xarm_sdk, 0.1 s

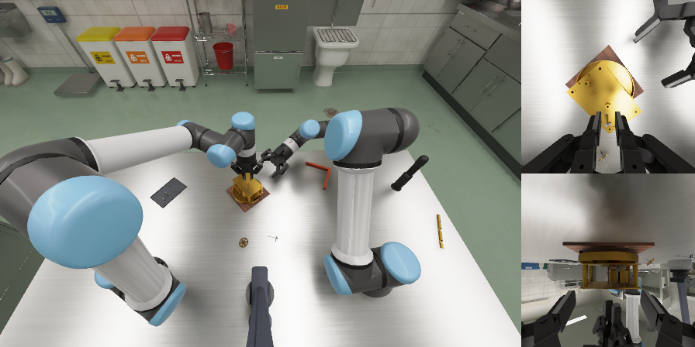R 507 -34 85, -59 73 -34, -77 -63 0, 85. L 430 46 150, -4 0 -100, -1 -100 0, 20. Camera -86 -1 856, 60 -1 -80, -2 -100 0
right.set_servo_cartesian([507.3, -33.9, 84.9, -179.2, 69.9, -50.0])
right.set_gripper_position(850)
left.set_servo_cartesian([429.8, 46.2, 150.1, 179.8, 2.2, -0.5])
left.set_gripper_position(196)

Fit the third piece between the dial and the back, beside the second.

right.set_servo_cartesian([507.4, -33.7, 84.9, -179.2, 69.8, -50.0])
left.set_servo_cartesian([434.8, 48.6, 164.4, 181.1, 6.7, 11.7])
left.set_gripper_position(526)
